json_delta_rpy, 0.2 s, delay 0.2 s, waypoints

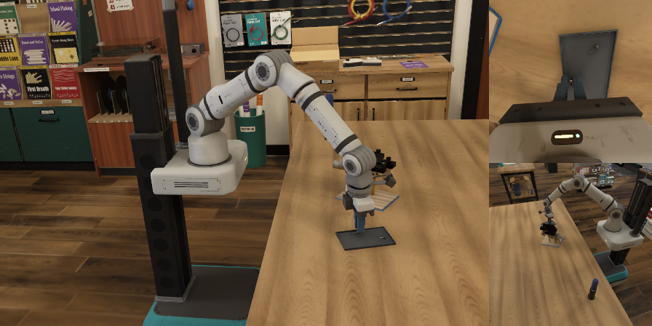R 589 -337 28, 2 15 -99, 29 -95 -14, 11. Base. Camera 529 -1617 758, -19 91 -38, 98 18 -7

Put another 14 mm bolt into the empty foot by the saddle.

{"arm": {"position": {"x": -0.7, "y": -0.8, "z": -1.1}, "rotation": {"roll": 1.0, "pitch": -1.9, "yaw": 0.5}}, "base": {"forward": 0.0, "left": -0.1, "turn_left": 0.0}}
